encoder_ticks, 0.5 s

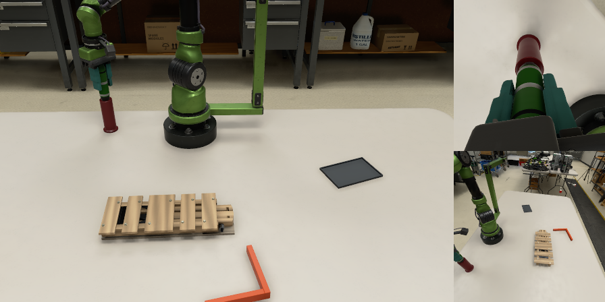R joints 43 -10 -51 129 -28 69 22, -40 -267 166, -1 0 -100, -78 63 1, 31. Camera 1177 86 723, -83 2 -56, 3 100 0
2540,1932,1472,3512,1725,2829,2296,31

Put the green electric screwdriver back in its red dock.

2539,1935,1470,3510,1728,2828,2293,47
